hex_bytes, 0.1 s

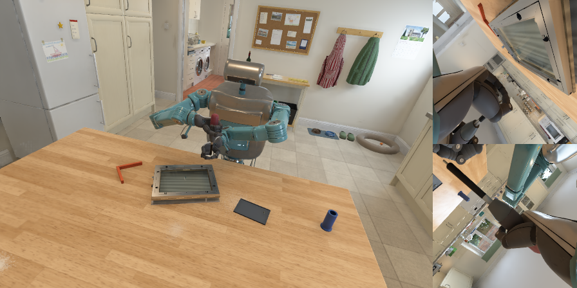R 54 409 839, 45 -1 -89, 89 -7 45, 0, tips 35 63 103, 20 36 70, 5 35 69. L 30 576 889, 9 9 -99, 99 -10 8, 0, tips 18 -39 106, 19 -51 108, 7 -44 70. Base. Camera 1501, 5 48 87, 99 -10 0

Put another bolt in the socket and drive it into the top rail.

800800800800800800FFF8008008008008008007FF7FC7F1800800800800800800FFF800800800800800800800800800800800800
